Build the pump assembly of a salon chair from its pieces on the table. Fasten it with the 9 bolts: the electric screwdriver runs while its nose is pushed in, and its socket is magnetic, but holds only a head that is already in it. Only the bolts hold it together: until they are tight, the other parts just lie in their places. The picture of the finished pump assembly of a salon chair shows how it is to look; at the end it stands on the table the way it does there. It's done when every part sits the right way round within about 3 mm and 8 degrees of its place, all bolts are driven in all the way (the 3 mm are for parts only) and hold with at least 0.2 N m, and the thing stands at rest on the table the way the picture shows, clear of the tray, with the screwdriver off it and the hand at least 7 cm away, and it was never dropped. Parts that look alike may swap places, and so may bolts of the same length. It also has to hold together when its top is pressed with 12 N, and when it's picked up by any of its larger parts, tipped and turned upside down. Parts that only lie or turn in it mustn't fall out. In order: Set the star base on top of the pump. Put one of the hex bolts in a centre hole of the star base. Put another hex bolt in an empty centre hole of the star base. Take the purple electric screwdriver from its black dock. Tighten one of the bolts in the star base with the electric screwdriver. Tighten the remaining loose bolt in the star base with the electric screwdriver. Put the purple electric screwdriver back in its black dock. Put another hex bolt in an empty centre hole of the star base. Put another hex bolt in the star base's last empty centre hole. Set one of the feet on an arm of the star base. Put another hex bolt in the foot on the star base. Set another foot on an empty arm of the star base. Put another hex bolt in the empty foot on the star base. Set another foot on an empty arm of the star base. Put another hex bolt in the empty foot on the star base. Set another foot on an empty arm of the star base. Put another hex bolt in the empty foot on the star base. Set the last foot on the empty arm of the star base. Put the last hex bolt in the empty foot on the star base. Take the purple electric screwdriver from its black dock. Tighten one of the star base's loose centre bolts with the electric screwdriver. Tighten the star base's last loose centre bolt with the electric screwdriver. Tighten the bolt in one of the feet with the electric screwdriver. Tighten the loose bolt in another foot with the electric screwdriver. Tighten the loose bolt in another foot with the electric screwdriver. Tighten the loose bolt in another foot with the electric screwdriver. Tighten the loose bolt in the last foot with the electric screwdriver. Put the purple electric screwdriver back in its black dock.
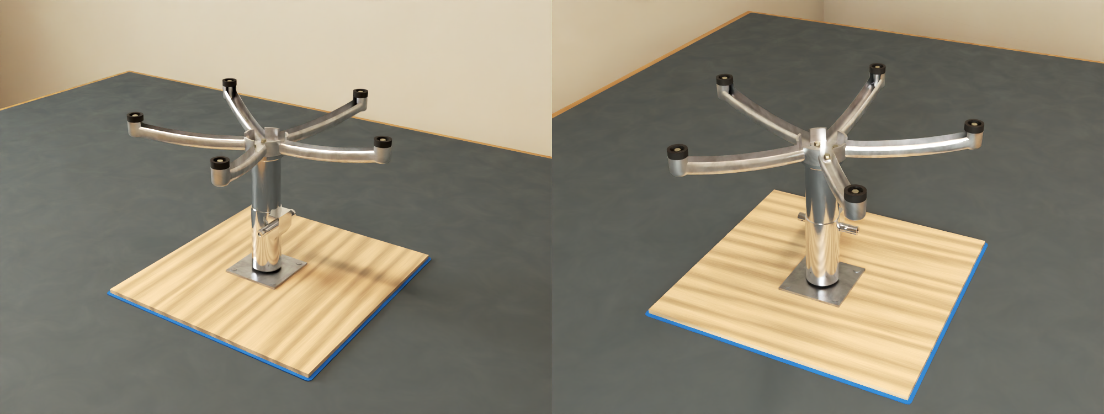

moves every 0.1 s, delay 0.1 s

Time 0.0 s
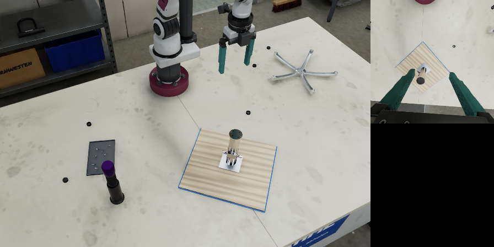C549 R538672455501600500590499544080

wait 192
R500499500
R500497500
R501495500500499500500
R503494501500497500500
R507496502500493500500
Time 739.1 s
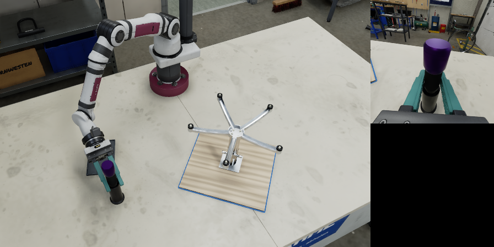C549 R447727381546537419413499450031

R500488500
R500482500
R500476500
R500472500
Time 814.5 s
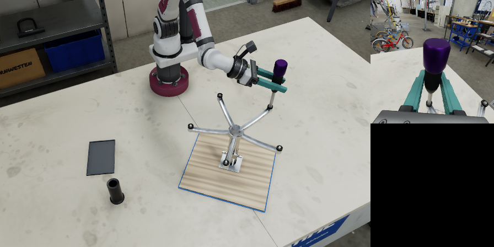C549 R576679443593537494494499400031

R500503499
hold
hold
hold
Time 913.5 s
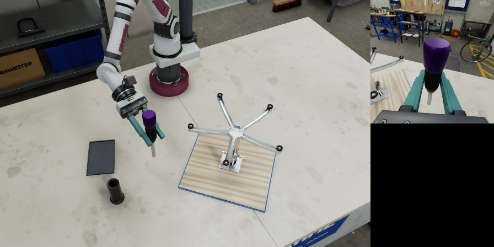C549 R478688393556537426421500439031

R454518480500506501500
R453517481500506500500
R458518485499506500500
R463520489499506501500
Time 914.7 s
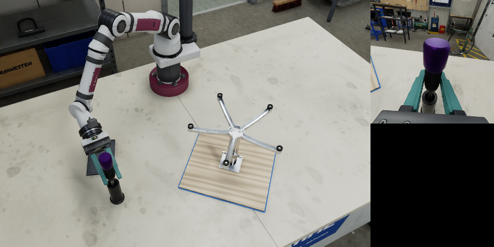C549 R447719381546537419413499450031

R500516501
R500510501
R500506500
R500503500
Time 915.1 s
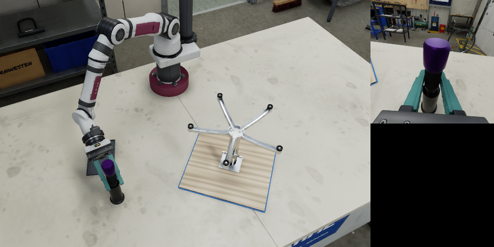C549 R447726381546537419413499451031

hold
hold
hold
hold
R501500500
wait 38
R501500500500500500521
hold
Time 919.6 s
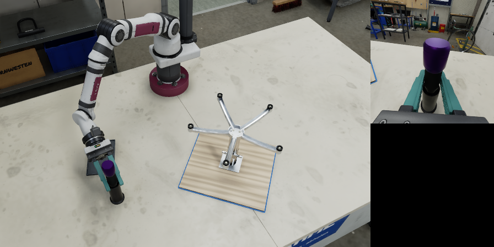C549 R447727381545537419413499451031

hold
hold
hold
hold
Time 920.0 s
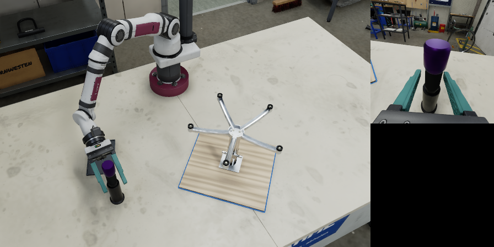C549 R447727381545537419413499451052

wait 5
R499499501
R498497504
R495494509
R492490514
R489486520
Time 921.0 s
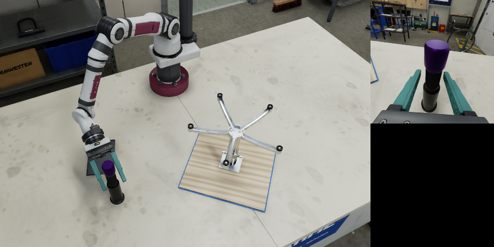C549 R446726383545537419413499451052

R486483524
R486483523
R489484518
R493485512501499500528
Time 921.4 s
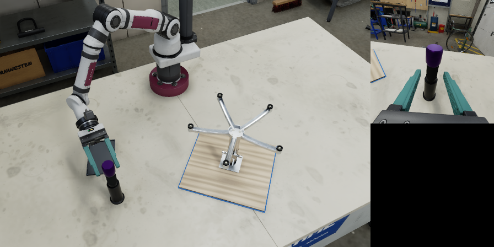C549 R441719392545537419413499451052

R496487507
R499490503
R500493501
R500496500
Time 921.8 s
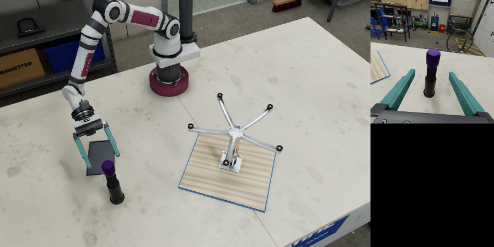C549 R439713396545538419413499451080

hold
hold
R500500500
hold
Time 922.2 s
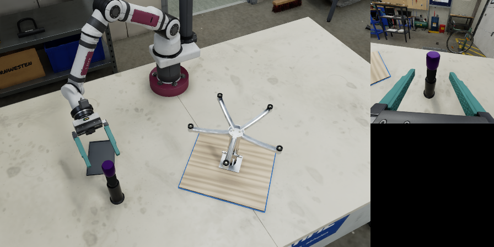C549 R439712396546538419413499450080

hold
hold
hold
hold
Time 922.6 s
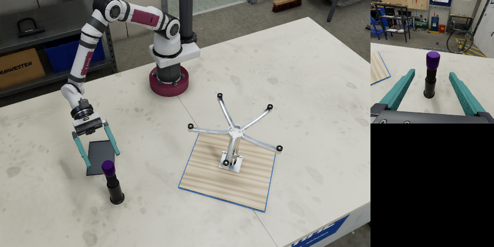C549 R439712396546538419413499450080

hold
hold
hold
hold
